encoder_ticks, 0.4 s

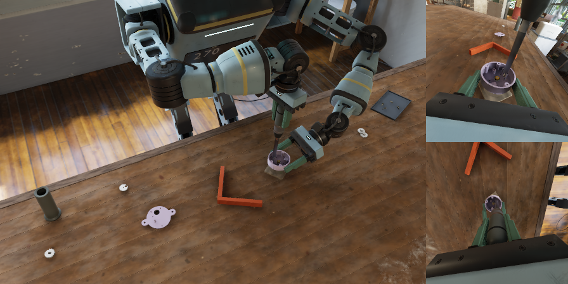R joints 125 12 -85 91 96 -96 -20, 482 6 970, -1 1 -100, -99 -17 0, 31. L joints 104 39 -108 93 -7 29 -110, 496 24 802, 0 -94 -34, -100 0 0, 68. Torso joints 373. Base. Camera 1136 -537 1727, -62 31 -72, 44 90 1
3475,2183,1085,3086,3144,956,1822,31,3229,2490,815,3103,1965,2375,791,68,373,0,0,2048

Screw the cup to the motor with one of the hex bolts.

3470,2188,1085,3093,3138,964,1823,0,3228,2490,815,3103,1965,2375,791,62,373,0,0,2048
